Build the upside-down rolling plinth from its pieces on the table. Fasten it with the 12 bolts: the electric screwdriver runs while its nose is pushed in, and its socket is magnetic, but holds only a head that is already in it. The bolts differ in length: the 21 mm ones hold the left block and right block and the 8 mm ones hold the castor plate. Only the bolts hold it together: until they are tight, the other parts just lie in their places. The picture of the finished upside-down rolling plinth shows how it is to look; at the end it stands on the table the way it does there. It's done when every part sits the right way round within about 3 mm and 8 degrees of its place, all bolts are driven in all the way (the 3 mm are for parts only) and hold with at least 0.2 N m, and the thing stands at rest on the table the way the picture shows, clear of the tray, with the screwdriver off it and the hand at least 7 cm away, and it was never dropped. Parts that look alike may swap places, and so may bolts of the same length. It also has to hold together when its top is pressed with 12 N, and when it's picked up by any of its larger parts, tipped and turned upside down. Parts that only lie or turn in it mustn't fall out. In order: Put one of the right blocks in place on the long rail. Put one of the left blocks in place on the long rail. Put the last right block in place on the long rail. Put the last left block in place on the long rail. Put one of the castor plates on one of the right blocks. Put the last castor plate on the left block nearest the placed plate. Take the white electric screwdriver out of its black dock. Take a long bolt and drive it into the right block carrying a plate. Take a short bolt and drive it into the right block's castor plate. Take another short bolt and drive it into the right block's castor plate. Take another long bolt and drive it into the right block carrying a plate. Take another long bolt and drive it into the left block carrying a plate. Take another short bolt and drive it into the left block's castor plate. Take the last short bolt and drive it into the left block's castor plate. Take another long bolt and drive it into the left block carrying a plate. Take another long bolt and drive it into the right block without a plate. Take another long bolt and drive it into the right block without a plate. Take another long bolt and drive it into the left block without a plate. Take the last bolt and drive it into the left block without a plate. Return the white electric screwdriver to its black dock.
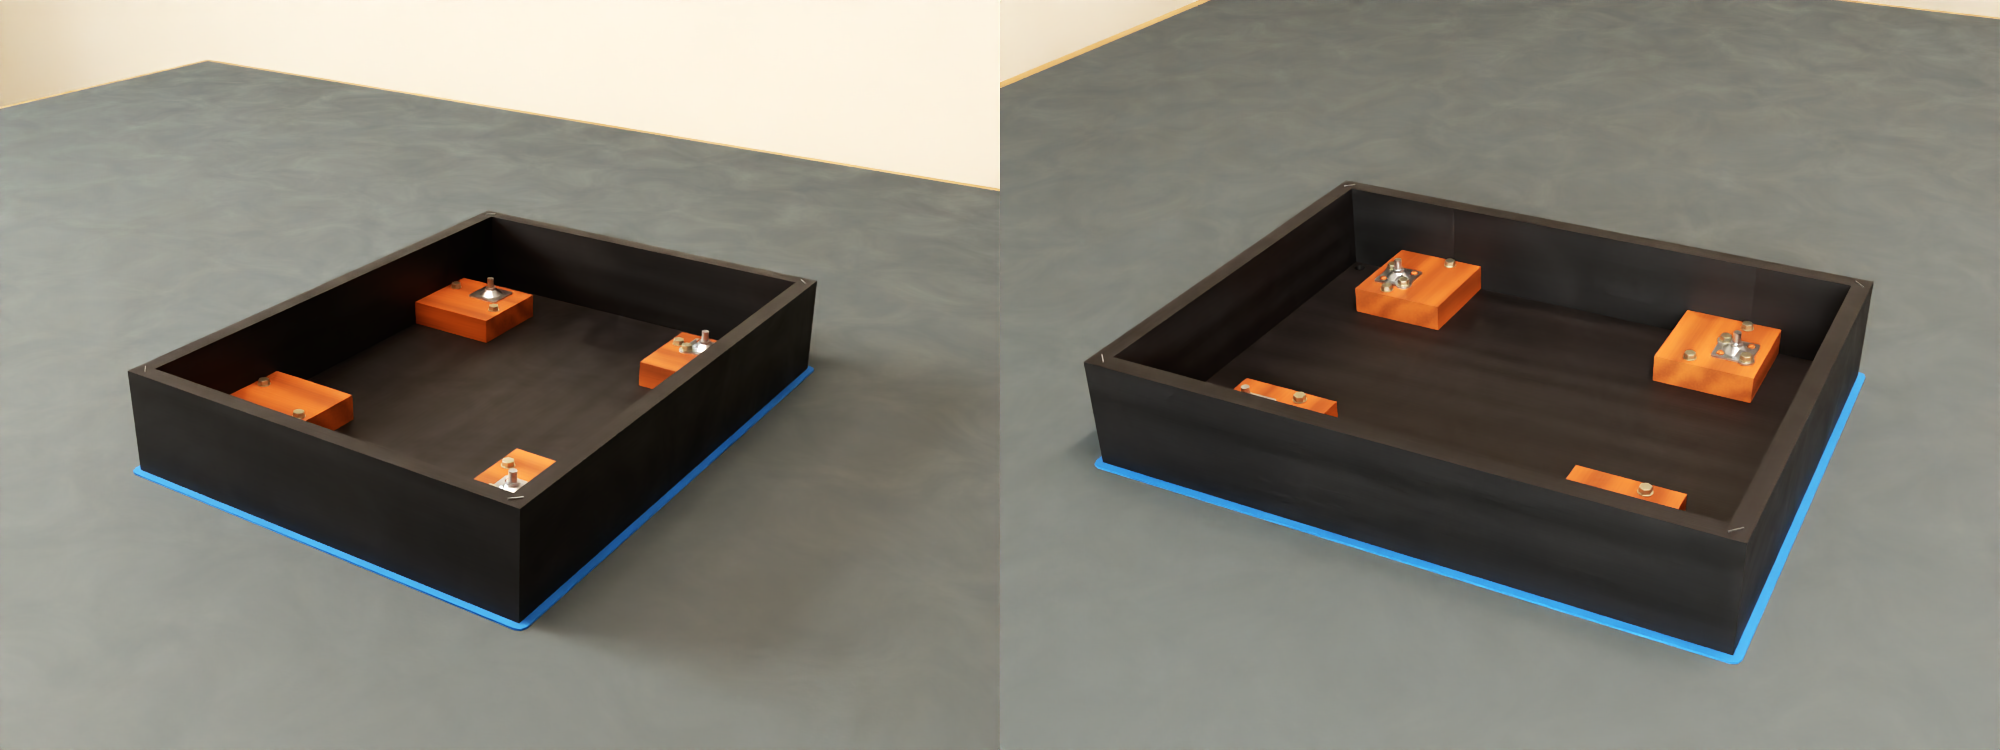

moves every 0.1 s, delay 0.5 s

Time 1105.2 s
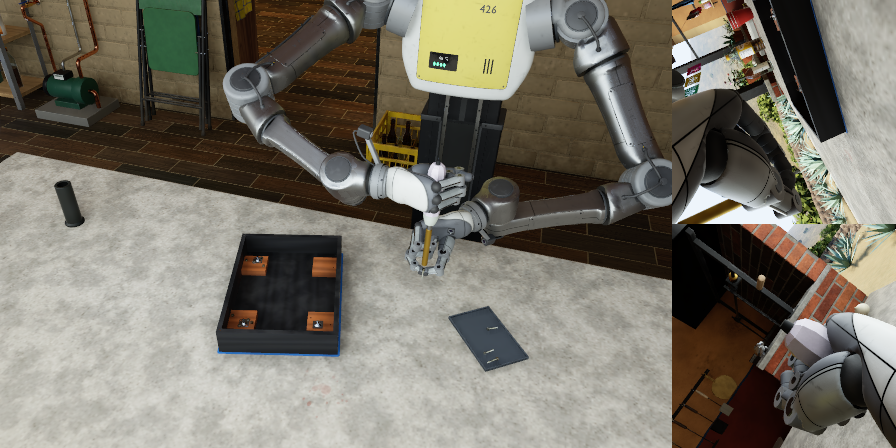C536 R560630467595496530530497405000t523566614i522545569m506544569r489540564e453625545 L543681460466529410593499465000t519455622i520444623m507453571r489454562e668660508

hold
Rr499507494
Rm500504497
L500498500498499499500
L500497500495497499500
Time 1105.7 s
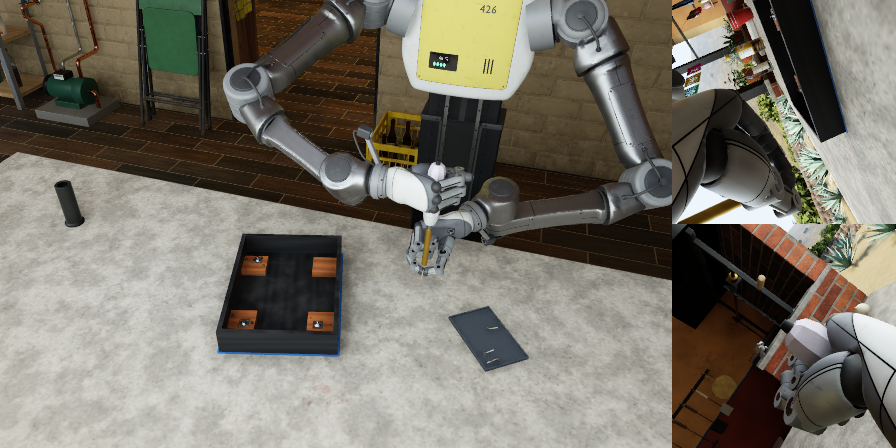C536 R560630467595496530530497405000t523566614i522544569m505543569r490540564e453625545 L543681460466529410593499465000t519455622i520444623m507453571r489454562e668660508

L499496501495496499500
Rm501503497 L500494501496497499500
L500492501498498499500
L501493501499499500500
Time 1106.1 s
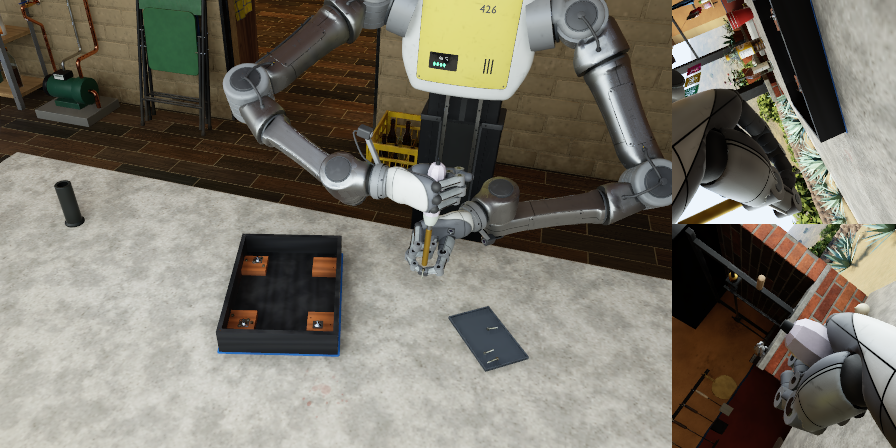C536 R560630467595496530530497405000t523566614i522545569m505544569r489540564e453625545 L543681459467528410594498465000t519455622i520444623m507453571r489454562e668660507

L500495501t501496499
R501499501m500503496
hold
Lt501497498
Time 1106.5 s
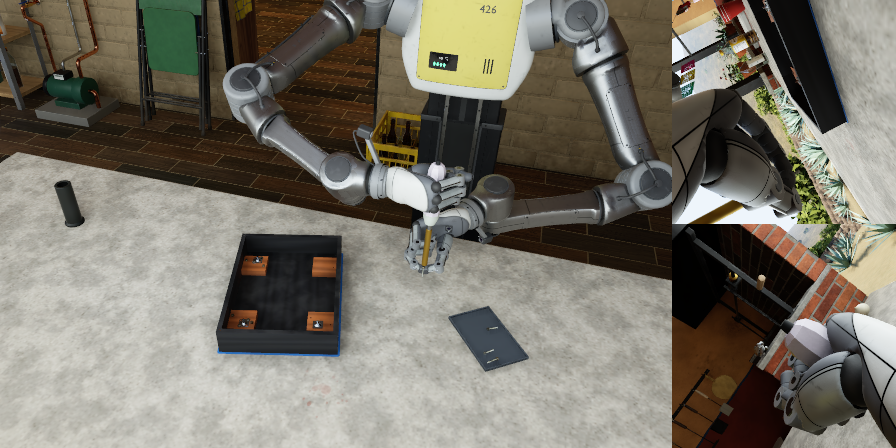C536 R560630467595496530530497405000t523566614i522545569m506544569r489540564e453625545 L543679459471524407595495469000t519455622i520444623m507453571r489454562e666661508

L500502501t501497498
Rr500507493 L500507501t501497498
L500512501t501496499e497506505
L500514501t501496499
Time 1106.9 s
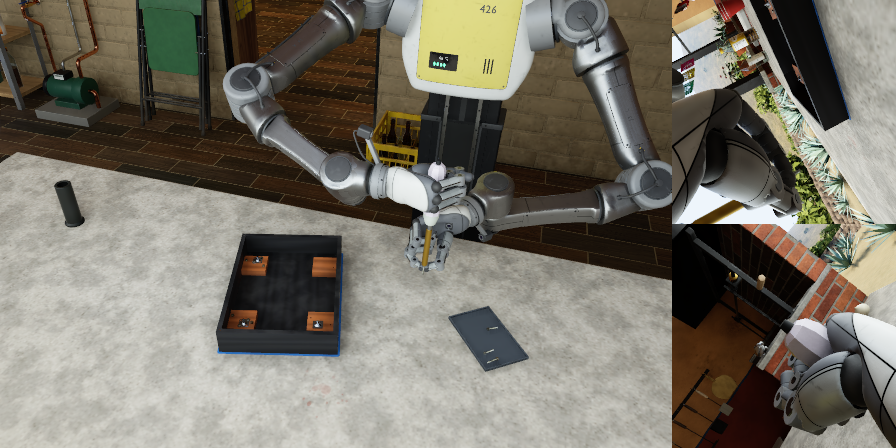C536 R560630467595496530530497405000t523566614i522545569m506543569r489540564e453625545 L543678459471523407595495470000t519455623i520444623m507453571r489454562e666661508

L500512501t501496499
Lt501496498
hold
hold
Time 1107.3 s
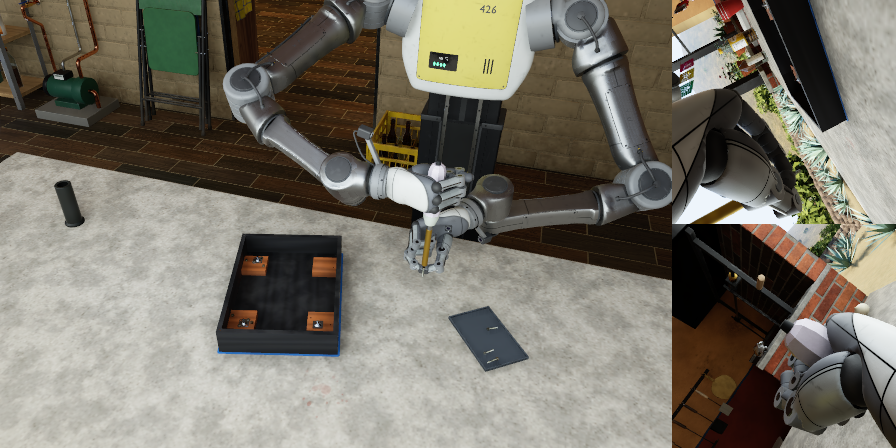C536 R560630467595496530530497405000t523566614i522544569m506543569r489540564e453625545 L543680459472523407595495470000t519455622i520444623m507453571r489454562e666662509

hold
Rm499504497
hold
hold
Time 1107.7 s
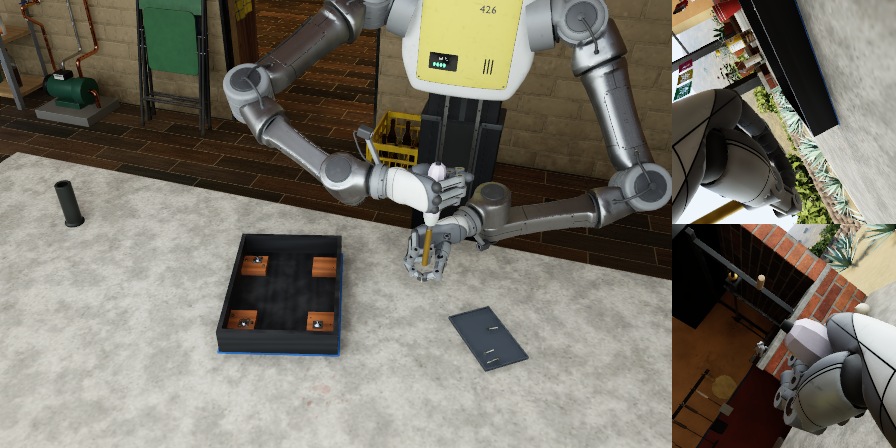C536 R560630467595496530530497405000t523566614i522544569m506543569r490540564e453625545 L543684459471523407595495470000t519455623i520444623m507453571r489454562e665665511

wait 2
Rr499507494 Lt502496499
Lt502496499
Rm501503497 Lt502496499
Lt502496498
Lt502496498
Lt502496498
Lt502496498
Rm500503496r499507493 Lt502496498
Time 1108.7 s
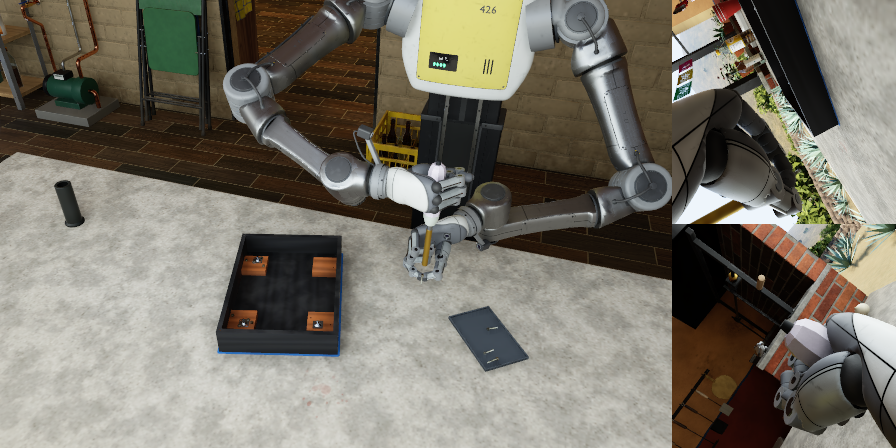C536 R560630467595496530530497405000t523566614i522545569m505544569r489540564e453625545 L543684459471523407595495470000t519455623i520444623m507453571r489454562e665665511

hold
Lt502496499
Lt502496499
Lt502496499
Lt502496498
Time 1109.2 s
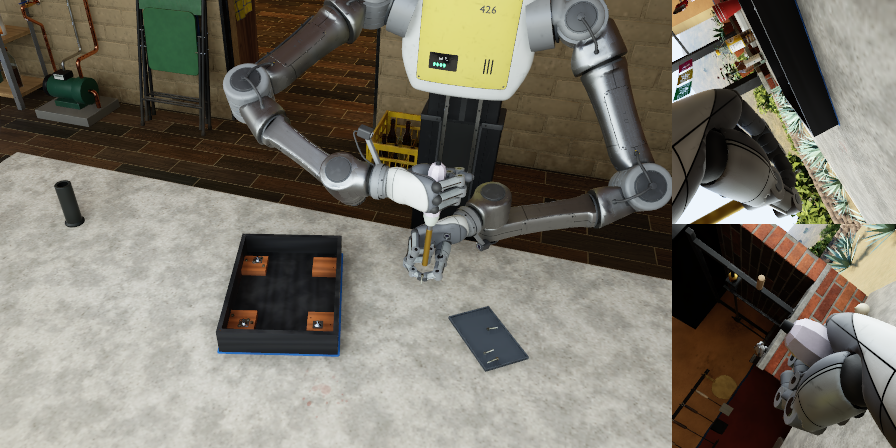C536 R560630467595496530530497405000t523566614i522544569m506544569r489540564e453625545 L543684459471523407595495470000t519455623i520444623m507453571r489454562e665665511

Lt502497498
Lt502497498
Lt502496498
Lt502496499
Rm499504497 Lt502496499
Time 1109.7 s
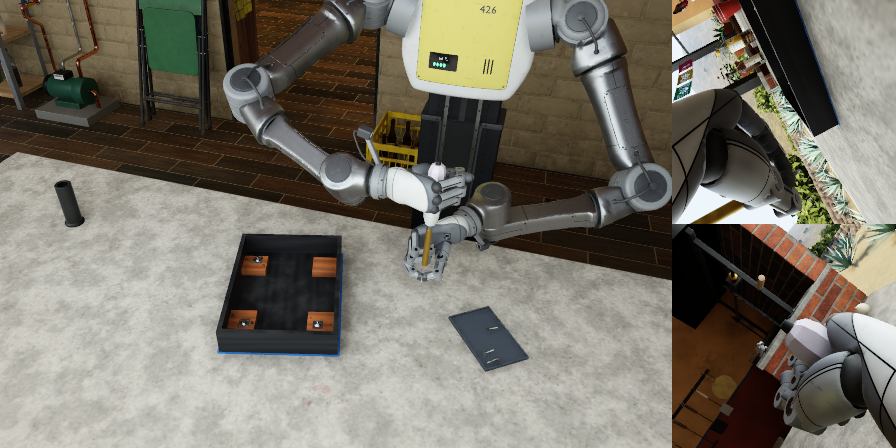C536 R560630467595496530530497405000t523566614i522544569m506543569r489540564e453625545 L543684459471523407595495470000t519455623i520444623m507453571r489454562e665665511

Lt502496499
Lt502496498
Rr500507493 Lt502496498
Lt502496498
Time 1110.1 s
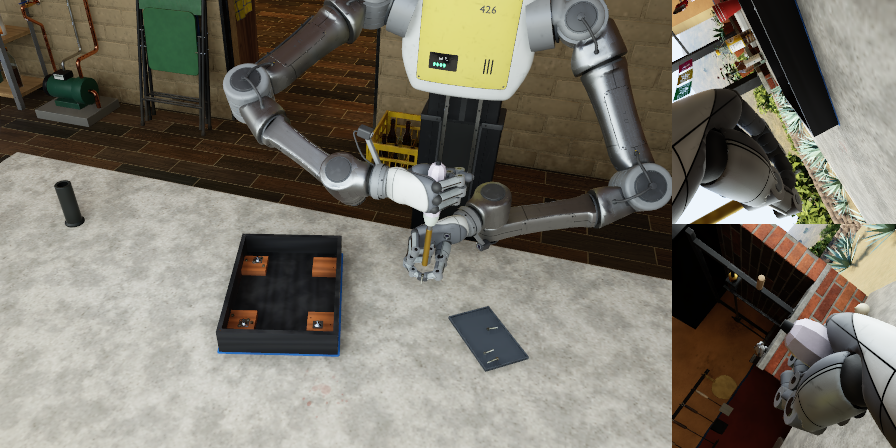C536 R560630467595496530530497405000t523566614i522544569m506543569r489540564e453625545 L543684459471523407595495470000t519455622i520444623m507453571r489454562e665665511

Lt502496498
Rm501503496 Lt502496499
Lt502496499
Lt502496498
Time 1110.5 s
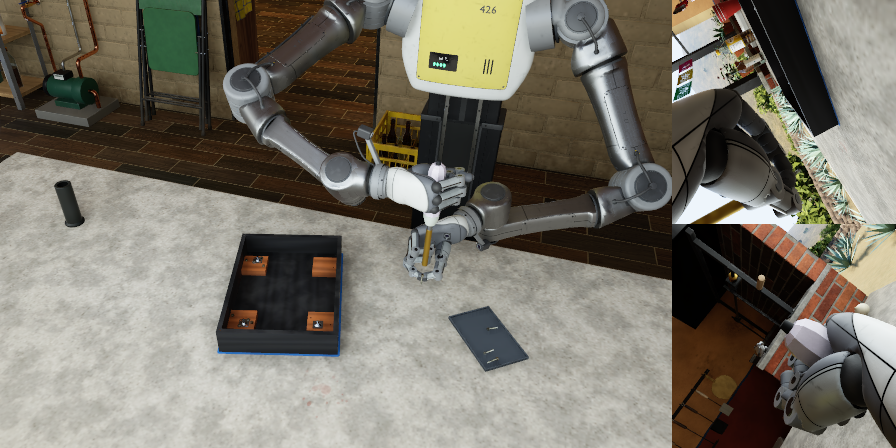C536 R560630467595496530530497405000t523566614i522544569m505544569r489540564e453625545 L543684459471523407595495470000t519455623i520444623m507453571r489454562e665665511

Lt502496498
Lt502496498
Lt502496498
Rr499507494 Lt502496498
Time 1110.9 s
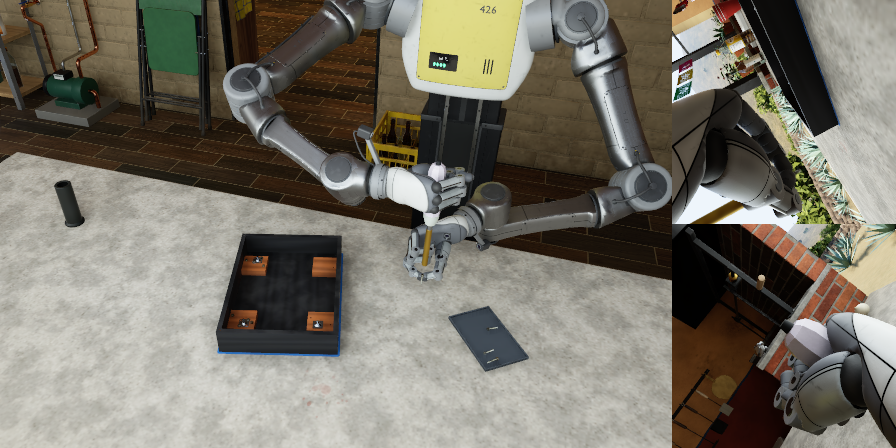C536 R560630467595496530530497405000t523566614i522544569m506543569r490540564e453625545 L543684459471523407595495470000t519455623i520444623m507453571r489454562e665665511

Lt502496498
Lt502496499
Lt502496499
Lt502496498
Rm499504497 Lt502496498
Lt502496498
Lt502496498
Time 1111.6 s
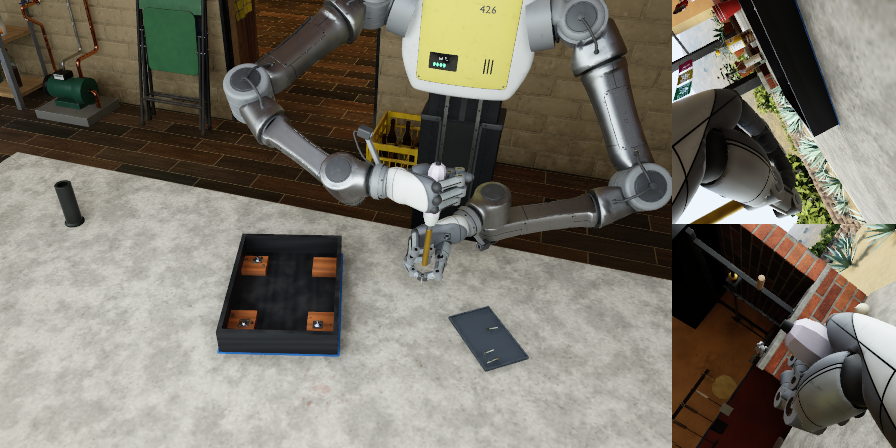C536 R560630467595496530530497405000t523566614i522544569m506543569r489540564e453625545 L543684459471523407595495470000t519455622i520444623m507453571r489454562e665665511

Lt502496498
Lt502496498
Lt502496499
Rm501503497 Lt502496499
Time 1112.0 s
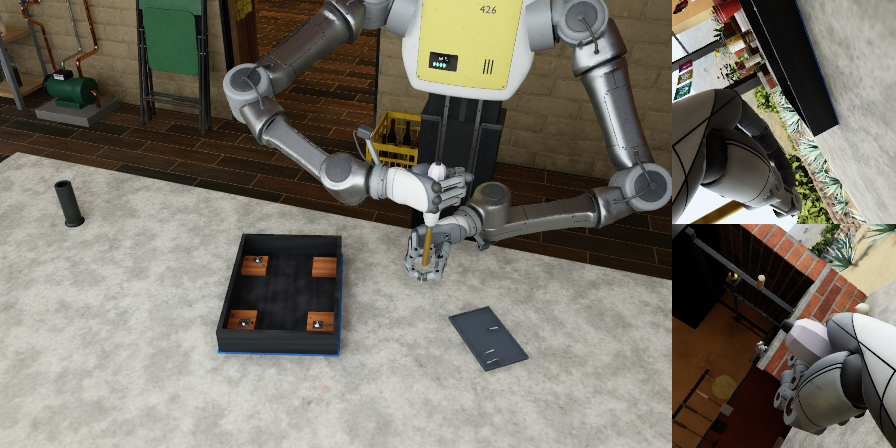C536 R560630467595496530530497405000t523566614i522545569m506544569r489540564e453625545 L543684459471523407595495470000t519455623i520444623m507453571r489454562e665665511

Lt502496498
Lt502496498
Rr500507493 L501498501t502496498
L501492501500498499500t502496498
Rm500503496 L501487502500497499500t502496498
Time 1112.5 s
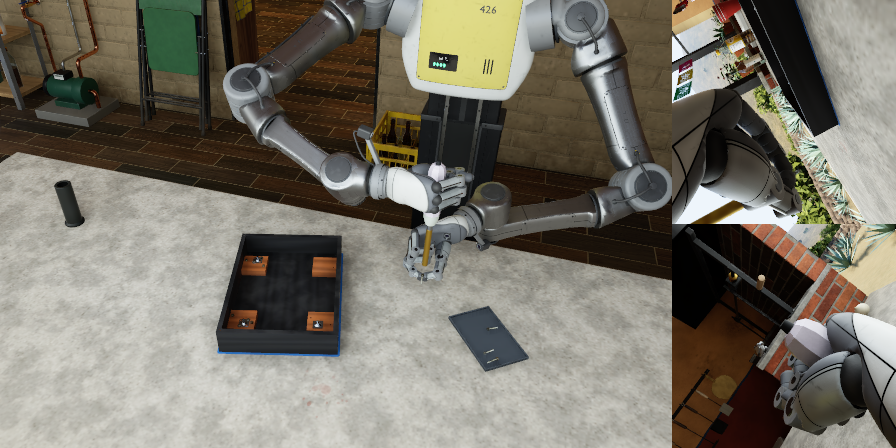C536 R560630467595496530530497405000t523566614i522545569m506544569r489540564e453625545 L543684459471523407595495470000t519455623i520444623m507453571r489454562e665665511

L500487502499498499500t502496499
L500489502t502496499
L500491502t502496499
L499493501t502496498
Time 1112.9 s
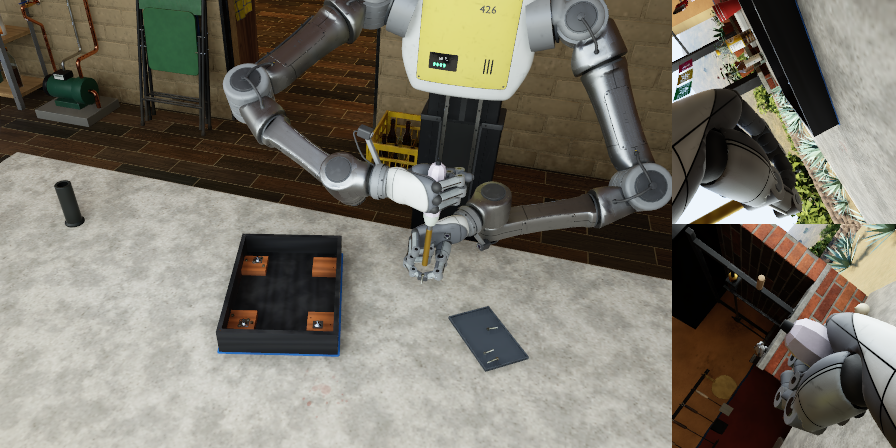C536 R560630467595496530530497405000t523566614i522545569m506544569r490540564e453625545 L543683459473524407595495471000t519455622i520444623m507453571r489454562e665664510

L499496501t502496498
L500498501t502496498
Lt502496498
Rm499504497 L501500501t502496498
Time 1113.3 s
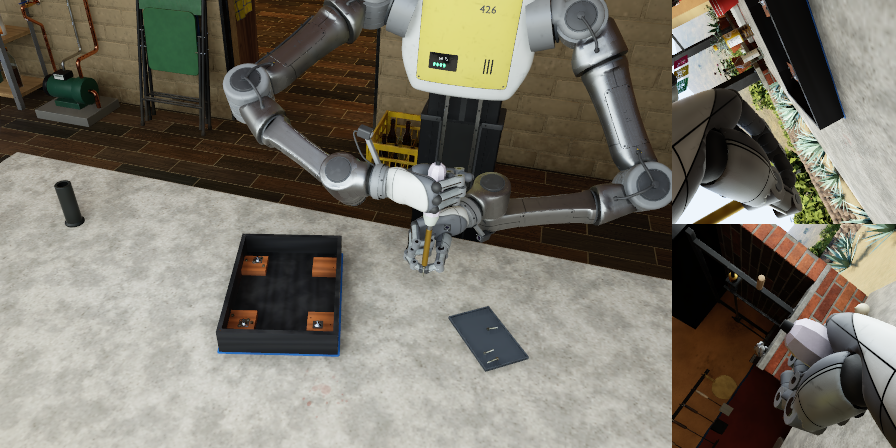C536 R560630467595496530530497405000t523566614i522544569m506543569r490540564e453625545 L543679459474523406596494472000t519455623i520444623m507453571r489454562e665662508

Rr499507493 L501506501t502496498
L500511501t502496498
L500514501t502496498
L500512500t502496498
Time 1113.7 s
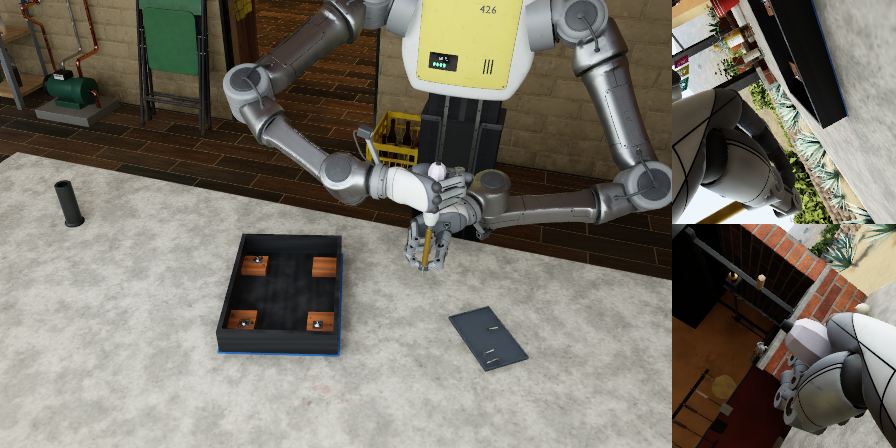C536 R560630467595496530530497405000t523566614i522544569m506543569r490540564e453625545 L543678459474523406596494472000t519455623i520444623m507453571r489454562e665661507

L500507501t502496499
Rm500503496 Lt502496499
Lt502496499
Rm501503496 Lt502496498
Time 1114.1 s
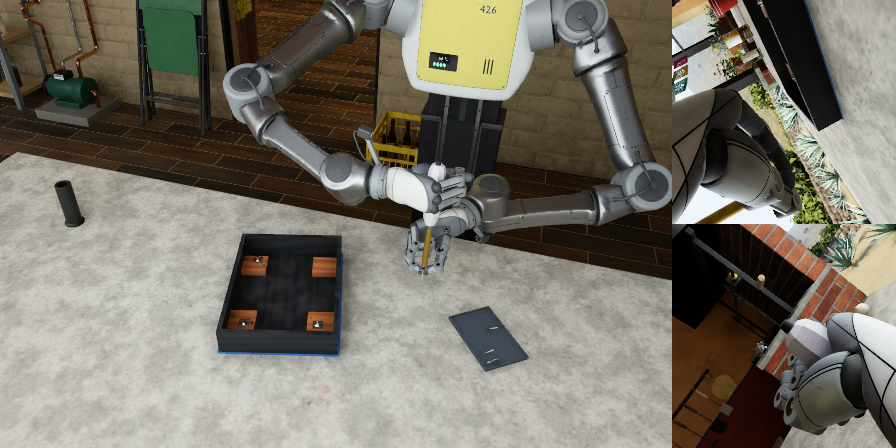C536 R560630467595496530530497405000t523566614i522544569m505544569r489540564e453625545 L543682459475523406596494472000t519455622i520444623m507453571r489454562e664664510

Rr499507494 Lt502496498
Lt502496498
Lt502496499
Rm500504497 Lt502496499
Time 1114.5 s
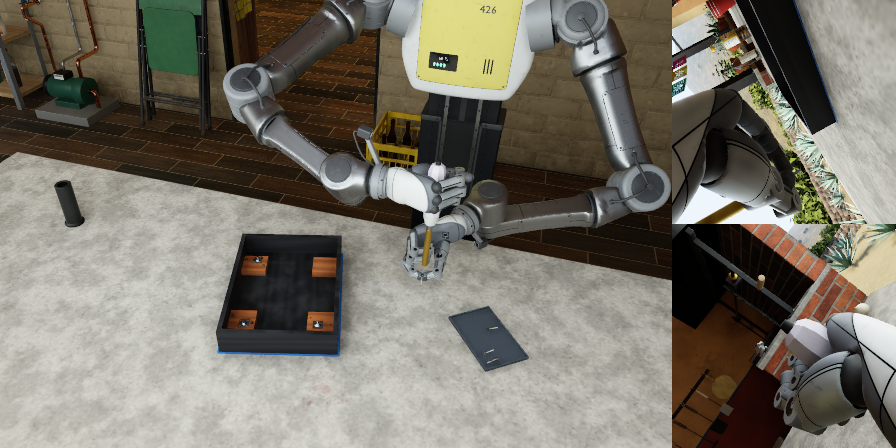C536 R560630467595496530530497405000t523566614i522544569m505543569r489540564e453625545 L543684459474523406596494472000t519455623i520444623m507453571r489454562e664665511

Lt502496498
Lt502496498
Lt502496498
Lt502496499
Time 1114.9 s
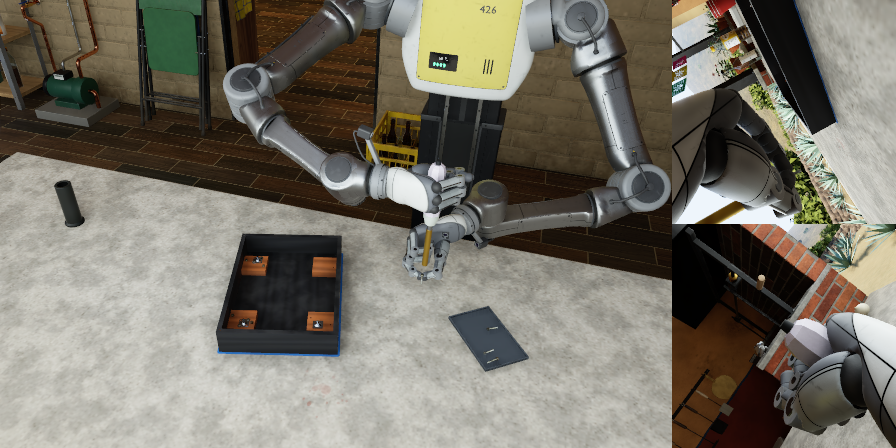C536 R560630467595496530530497405000t523566614i522544569m506543569r489540564e453625545 L543684459474523406596494472000t519455623i520444623m507453571r489454562e664665511

Lt502496499
Lt502496498
Lt502496498
Rr500507493 Lt502496498
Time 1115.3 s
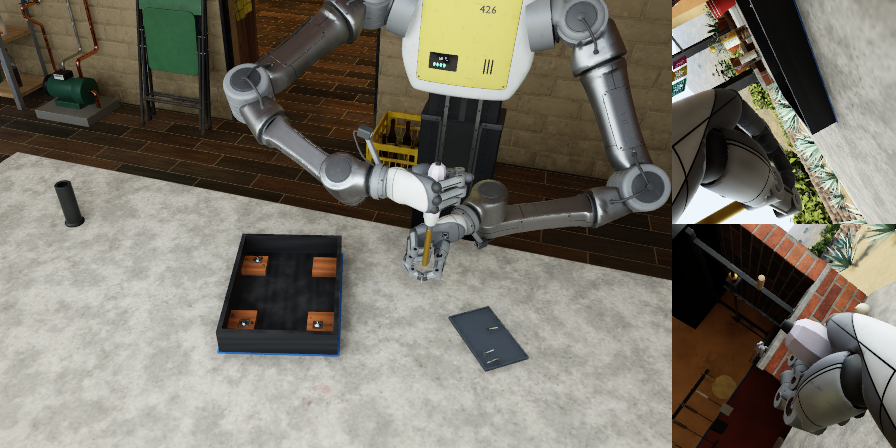C536 R560630467595496530530497405000t523566614i522545569m506544569r489540564e453625545 L543684459474523406596494472000t519455623i520444623m507453571r489454562e664665511

Lt502496498
Lt502496498
Lt502496498
Lt502496499
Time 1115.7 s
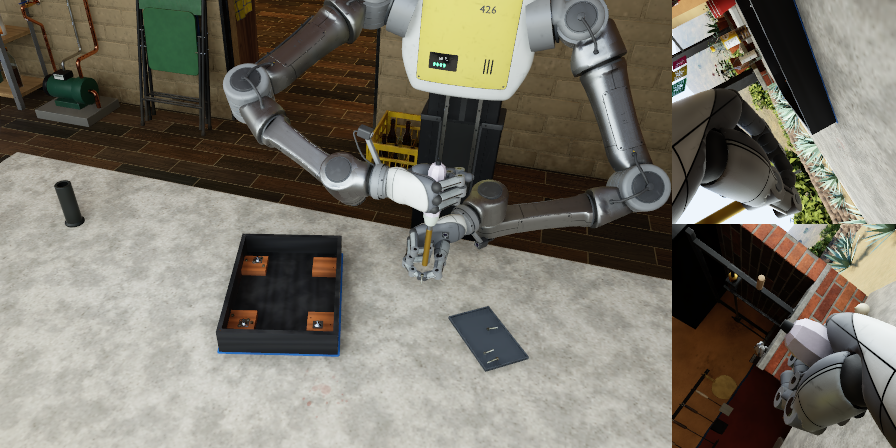C536 R560630467595496530530497405000t523566614i522545569m506544569r489540564e453625545 L543684459474523406596494472000t519455623i520444623m507453571r489454562e664665511

Rm499503496 Lt502496499
Lt502496498
Lt502496498
Lt502496498
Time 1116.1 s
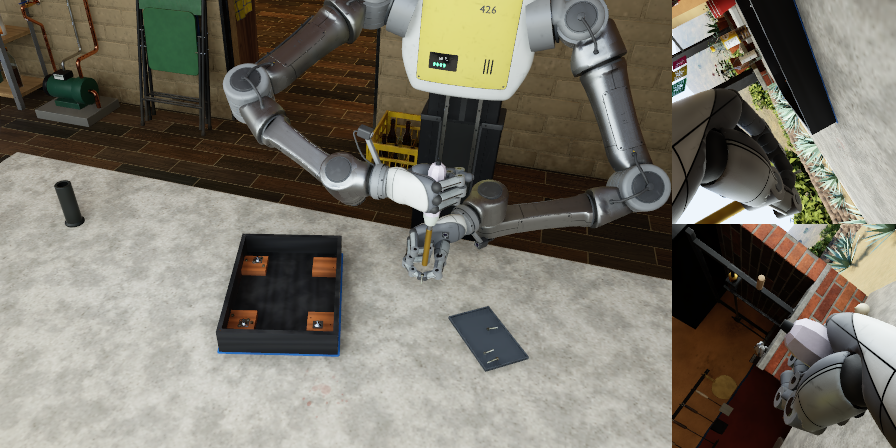C536 R560630467595496530530497405000t523566614i522545569m506544569r490540564e453625545 L543684459474523406596494472000t519455622i520444623m507453571r489454562e664665511

Lt502496499
Lt502496499
Lt502496498
Rm501503497 Lt502496498
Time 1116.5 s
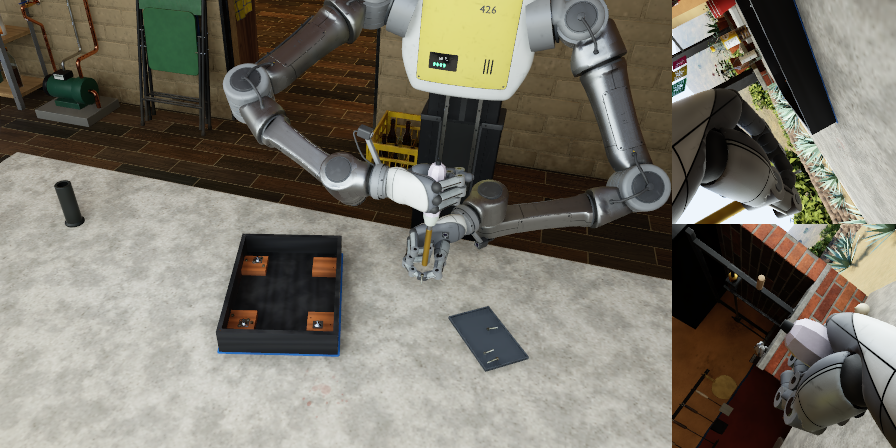C536 R560630467595496530530497405000t523566614i522544569m505543569r490540564e453625545 L543684459474523406596494472000t519455623i520444623m507453571r489454562e664665511

Lt502496498
Lt502496498
Lt502496499
Rr499507493 Lt502496499
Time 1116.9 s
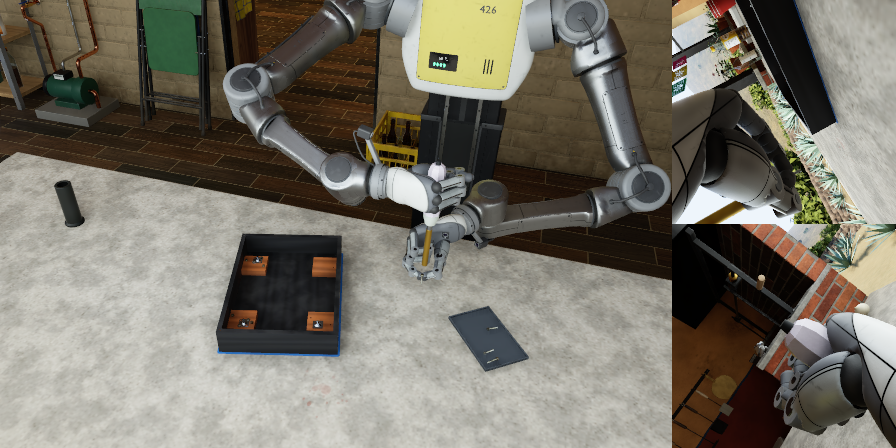C536 R560630467595496530530497405000t523566614i522544569m505543569r490540564e453625545 L543684459474523406596494472000t519455623i520444623m507453571r489454562e664665511

Lt502496498
Lt502496498
Rm500504497 Lt502496498
Lt502496498
Lt502496498
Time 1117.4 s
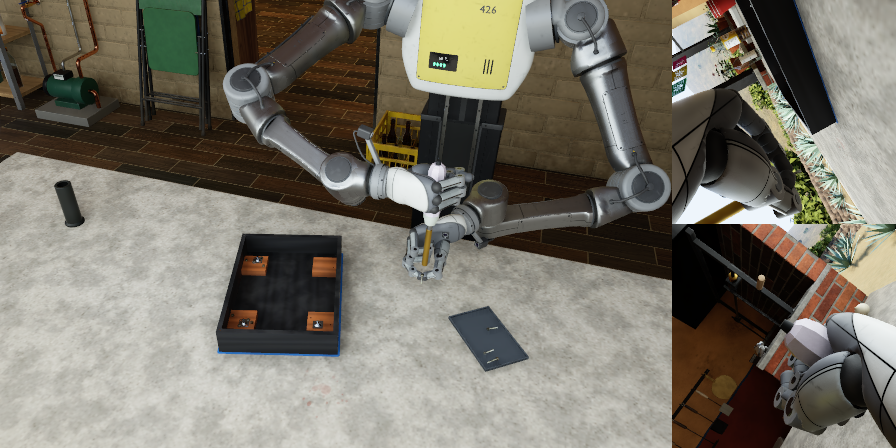C536 R560630467595496530530497405000t523566614i522544569m506543569r490540564e453625545 L543684459474523406596494472000t519455623i520444623m507453571r489454562e664665511

Rr499507494 Lt502496499
Lt502496499
Lt502496498
Rm499503496 Lt502496498
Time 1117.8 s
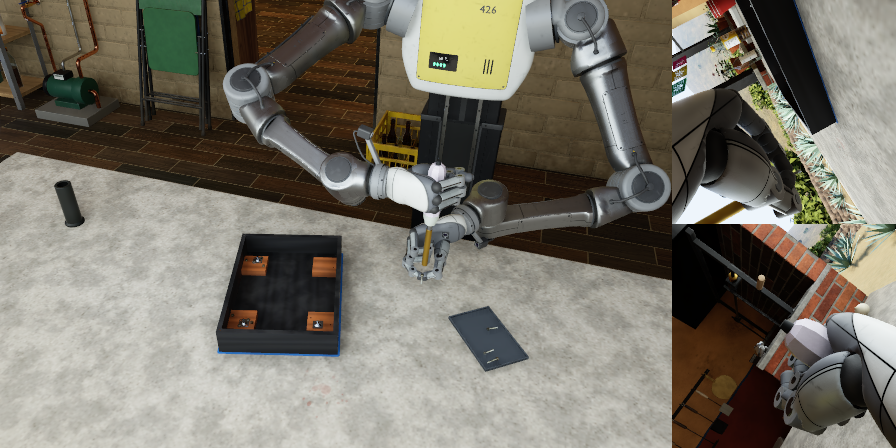C536 R560630467595496530530497405000t523566614i522544569m506544569r489540564e453625545 L543684459474523406596494472000t519455623i520444623m507453571r489454562e664665511

Lt502496498
Lt502496499
Lt502496499
Lt502496498
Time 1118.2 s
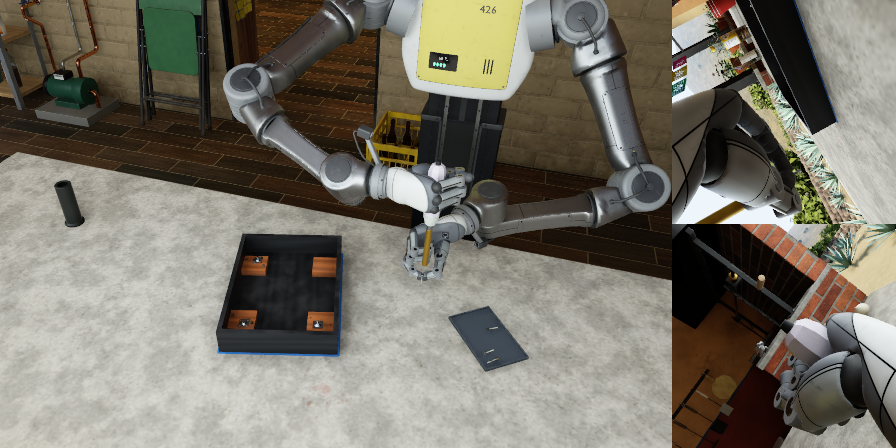C536 R560630467595496530530497405000t523566614i522545569m506544569r489540564e453625545 L543684459474523406596494472000t519455623i520444623m507453571r489454562e664665511

Lt502496498
Lt502496498
Rm501504497r500507493 Lt502496498
Lt502496498
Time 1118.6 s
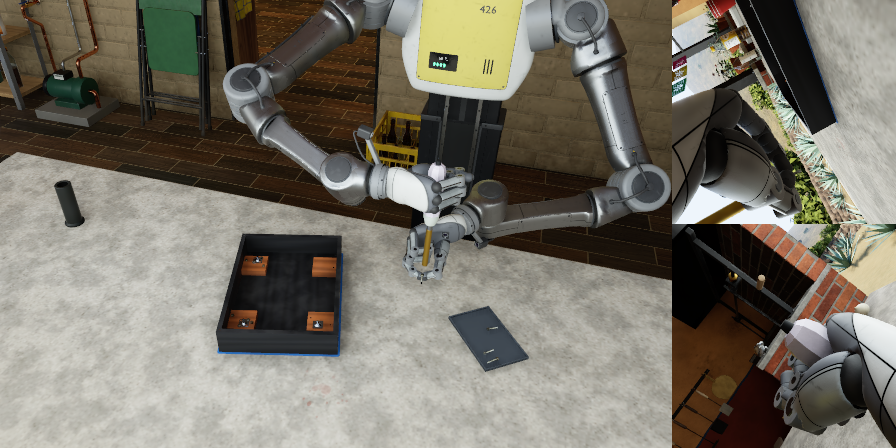C536 R560630467595496530530497405000t523566614i522544569m505543569r489540564e453625545 L543684459474523406596494472000t519455623i520444623m507453571r489454562e664665511

Lt502496499
Lt502496499
Lt502496499
Rm500503496 Lt502496498
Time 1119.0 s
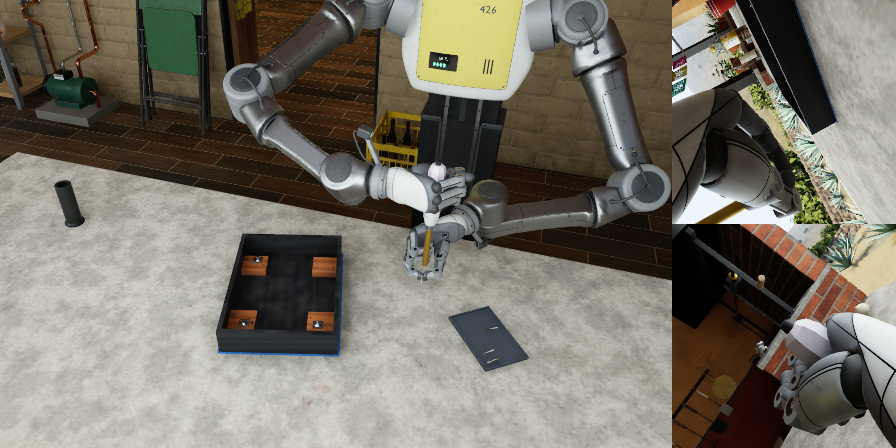C536 R560630467595496530530497405000t523566614i522544569m505543569r489540564e453625545 L543684459474523406596494472000t519455623i520444623m507453571r489454562e664665511

Lt502496498
Lt502496498
L501494501501499500500t502496498
L501488501502498500500t502496498
